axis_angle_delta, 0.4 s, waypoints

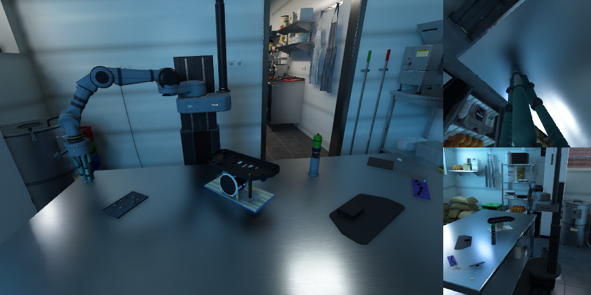R 347 -534 14, 0 1 -100, -13 99 0, 18. Base. Camera 1293 96 512, -93 3 -37, 5 100 -5

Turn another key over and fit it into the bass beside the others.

position: 0.0 0.0 0.2; rotation: -0.87 -0.29 0.39 0.1; gripper: 0.9
